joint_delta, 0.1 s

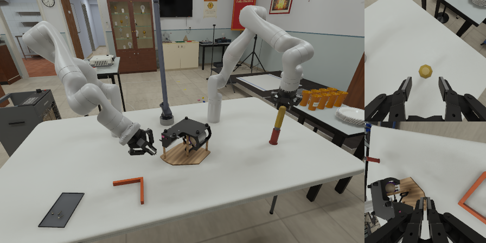R joints -29 45 -48 94 -6 50 18, 524 -156 940, -5 59 -81, 37 -74 -56, 6. L joints -18 30 -9 85 28 85 47, 432 540 1015, -35 35 -87, 71 71 0, 55. Camera 1146 -180 1410, -85 22 -49, 25 97 -1

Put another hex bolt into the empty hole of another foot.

R514472462547512431533494
